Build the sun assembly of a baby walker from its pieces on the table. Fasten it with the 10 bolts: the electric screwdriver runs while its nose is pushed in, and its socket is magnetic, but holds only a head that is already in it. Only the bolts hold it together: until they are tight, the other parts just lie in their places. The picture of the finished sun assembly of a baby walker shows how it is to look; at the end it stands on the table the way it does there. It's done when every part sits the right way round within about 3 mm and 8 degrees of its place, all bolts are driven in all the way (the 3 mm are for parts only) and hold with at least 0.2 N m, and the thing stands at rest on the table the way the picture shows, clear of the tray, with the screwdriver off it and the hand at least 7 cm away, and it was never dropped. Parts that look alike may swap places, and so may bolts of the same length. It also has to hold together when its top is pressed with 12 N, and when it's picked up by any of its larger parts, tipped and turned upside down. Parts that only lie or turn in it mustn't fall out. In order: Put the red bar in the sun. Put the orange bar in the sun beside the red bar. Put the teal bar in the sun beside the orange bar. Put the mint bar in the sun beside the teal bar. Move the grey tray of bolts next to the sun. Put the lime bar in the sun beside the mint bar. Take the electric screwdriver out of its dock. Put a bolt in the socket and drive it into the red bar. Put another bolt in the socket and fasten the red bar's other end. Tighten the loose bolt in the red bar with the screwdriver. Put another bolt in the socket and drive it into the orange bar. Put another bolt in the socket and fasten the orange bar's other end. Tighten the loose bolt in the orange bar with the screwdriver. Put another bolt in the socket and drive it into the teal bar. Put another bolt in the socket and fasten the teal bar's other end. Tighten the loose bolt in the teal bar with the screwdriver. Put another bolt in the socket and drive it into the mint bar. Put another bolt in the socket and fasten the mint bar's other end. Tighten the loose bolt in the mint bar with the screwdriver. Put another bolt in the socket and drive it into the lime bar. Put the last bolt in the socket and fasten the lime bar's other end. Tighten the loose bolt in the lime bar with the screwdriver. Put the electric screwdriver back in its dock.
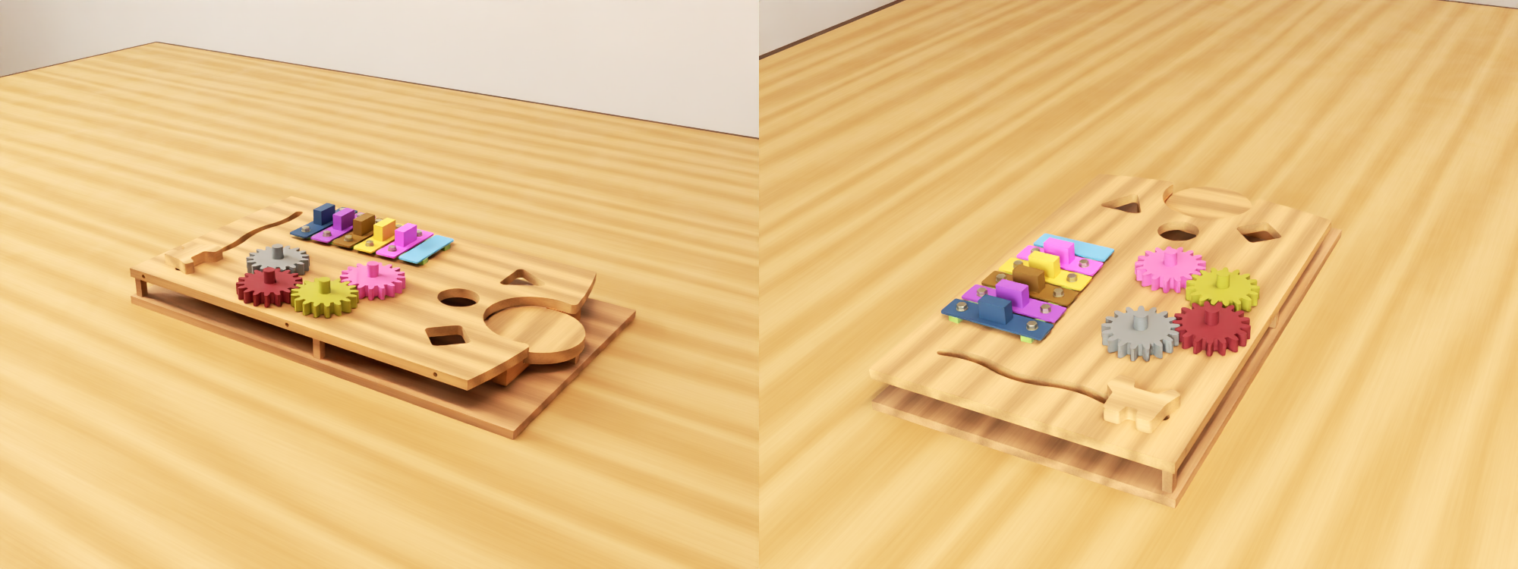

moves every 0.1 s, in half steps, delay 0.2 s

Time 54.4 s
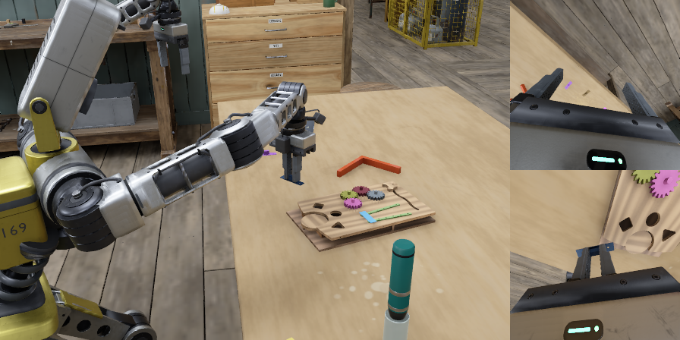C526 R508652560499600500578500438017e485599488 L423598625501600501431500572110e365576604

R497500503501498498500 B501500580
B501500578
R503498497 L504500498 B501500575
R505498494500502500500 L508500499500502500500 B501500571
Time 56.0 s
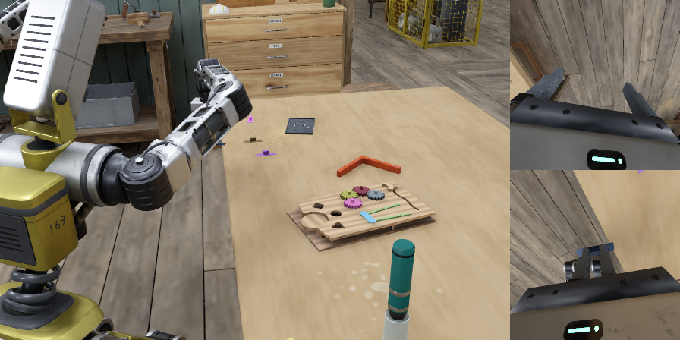C526 R463652610500600500598500480017e481598541 L358598630500600501406500533110e316575580

R530504481499506502500 L536504510499508502500 B542499475
R527502481499506502500 L532502506500506500500 B552499470
R522500484500506500500 L527500502500504500500 B558498466
R513500488498504499500 L519502503500504500500 B561498464
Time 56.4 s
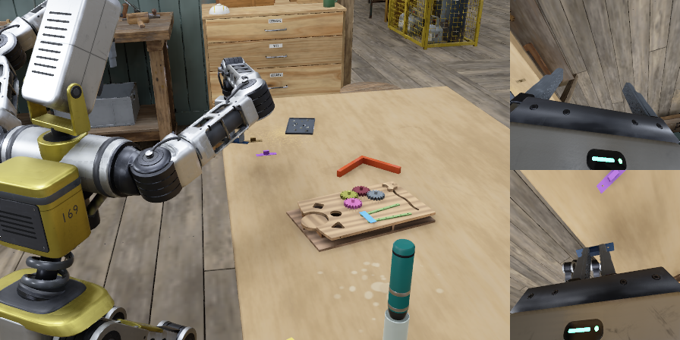C526 R485652615499600500595501468017e497597544 L382598648500600501411499545110e336575602

R509500489 L516500500500504500500 B560498464
R504500495500502500500 B557498466
R499500502500500500500 L496500499 B550499470
R493500508500498500500 L487500499500498500500 B541499476
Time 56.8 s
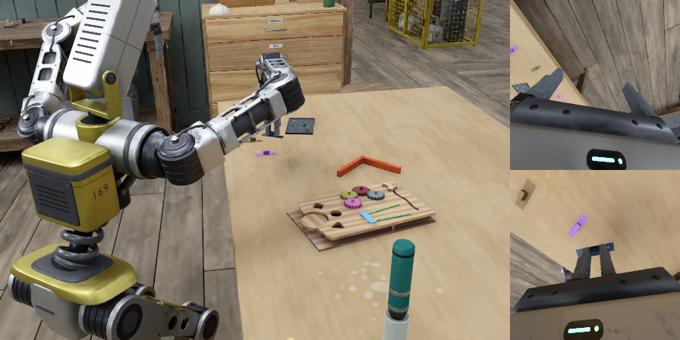C526 R510652626500600500590500456017e514597554 L414598671500600500418500557110e363575631

R487498512500496500500 L479498500501496498500 B529499483
R484498518500494500500 L476498500501494498500 B516500490
R480498520501494498500 L472498499500494500500
R480498520501494498500 L469498502500494500500
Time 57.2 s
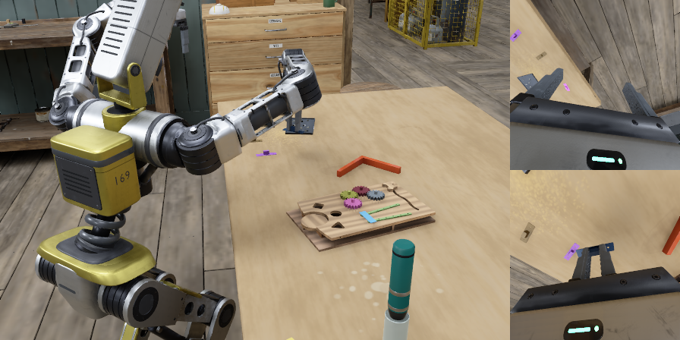C526 R521652634499600499588501453017e521598562 L426598683500600501419500559110e372575645

R486498517 L477498501500496500500
R492500512500498500500 L489500501500496500500
R497500503
L500500500500500500500
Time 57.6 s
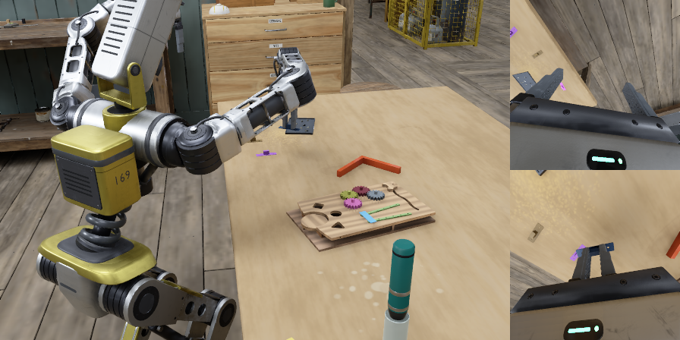C526 R518652637500600500590500456017e518598565 L420598683500600501417500556110e368575645

L500500500
hold
hold
hold
hold
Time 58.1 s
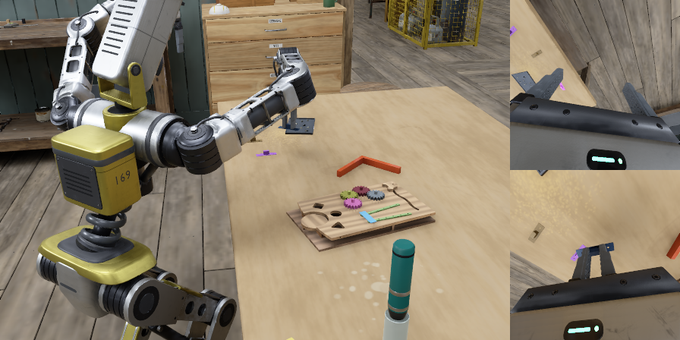C526 R518652637500600500590500456017e518598565 L420598683500600501417500556110e368576645

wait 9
R506500487500502500500
R518502468500508500500
R532502448500512500500
R539500431500514500500
R544500419500516500500
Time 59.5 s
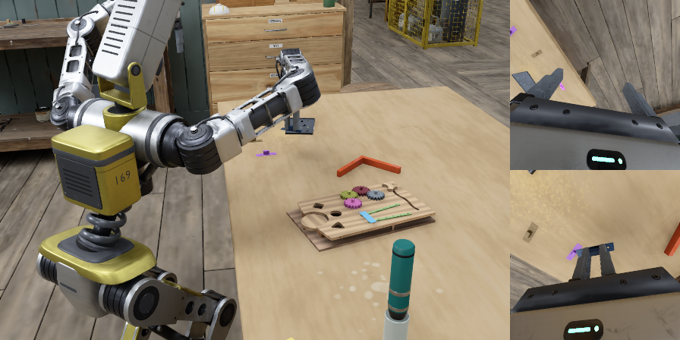C526 R522652631500600500587500451017e523597559 L420598683500600501417500556110e368576645

R550500413499516502500
R552500410499516502500
R550502406500514500500e525502408
R550500406500514500500
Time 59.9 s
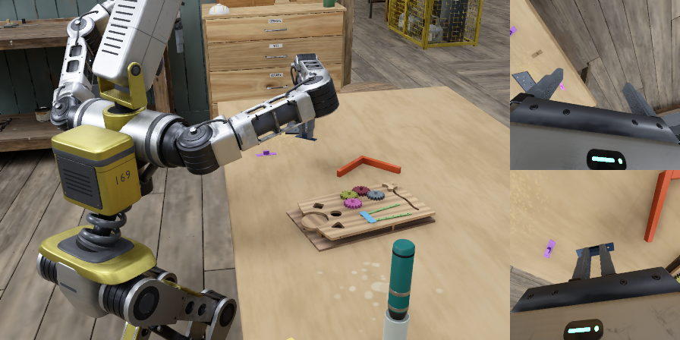C526 R532652612500600500581500441017e531598540 L420598683500600501417500556110e368576645

R552498407497514500500
R553498409497514500500
R553496409500514500500
R555496407500514500500
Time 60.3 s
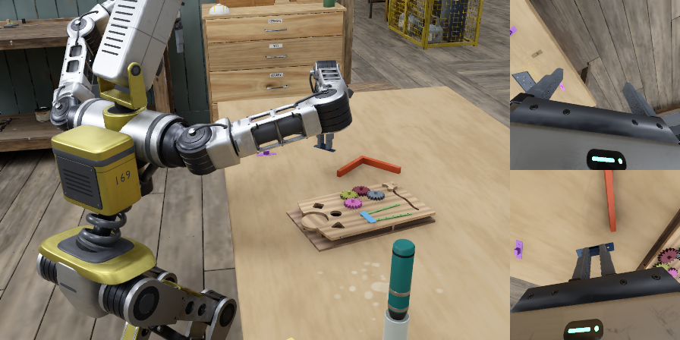C526 R544652591500600500574500433017e535600520 L420598683500600501417500556110e368576645

R554496411499514502500
R551496412497514500500
R551496409498514499500
R552498407498514499500
